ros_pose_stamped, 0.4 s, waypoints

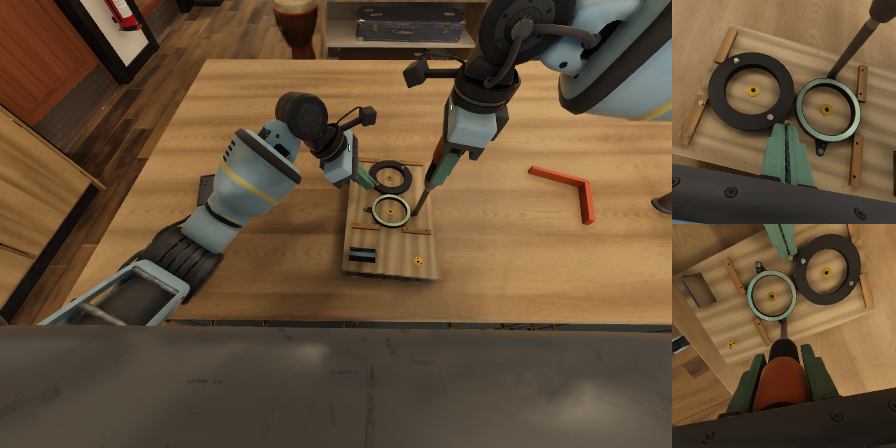R 493 -173 177, 0 1 -100, 97 -26 0, 37. L 551 -67 69, 0 -62 -79, -100 4 -3, 2. Base. Camera 201 1 474, 51 1 -86, 1 -100 0
right_pose: {position: {x: 0.4928, y: -0.1730, z: 0.1767}, orientation: {x: -0.793, y: -0.609, z: -0.004, w: 0.005}}
right_gripper: {position: 0.0366}
left_pose: {position: {x: 0.5514, y: -0.0666, z: 0.0692}, orientation: {x: 0.651, y: -0.684, z: 0.237, w: 0.226}}
left_gripper: {position: 0.0018}
base: {forward: 0.0000, left: 0.0000, turn_left: 0.000}

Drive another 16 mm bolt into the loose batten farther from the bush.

right_pose: {position: {x: 0.4934, y: -0.1727, z: 0.1721}, orientation: {x: -0.793, y: -0.609, z: -0.007, w: 0.005}}
right_gripper: {position: 0.0003}
left_pose: {position: {x: 0.5475, y: -0.0785, z: 0.0471}, orientation: {x: 0.667, y: -0.663, z: 0.240, w: 0.241}}
left_gripper: {position: 0.0000}
base: {forward: 0.0000, left: -0.0001, turn_left: 0.000}
